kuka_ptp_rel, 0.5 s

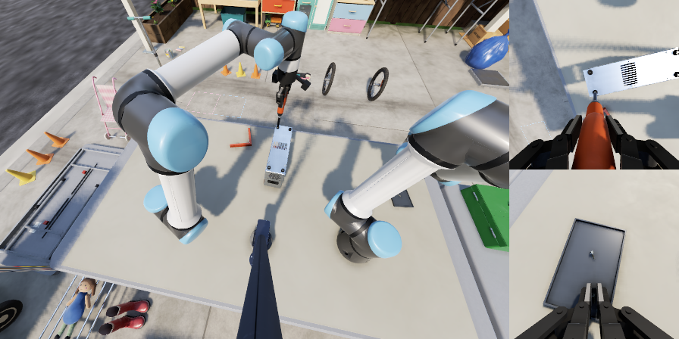R joints -40 16 125 128 113 -60, 403 -652 31, -41 -16 -90, -38 92 1, 6. L joints 28 18 70 89 89 -77, 548 2 338, 0 -1 -100, -96 27 -1, 42. Camera -95 12 846, 48 9 -87, 18 -98 0

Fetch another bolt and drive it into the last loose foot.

R: PTP_REL {A1 -0.04, A2 -0.73, A3 -0.31, A4 -1.02, A5 0.01, A6 -0.04}
R: GRIP(14.6)
L: GRIP(32.6)
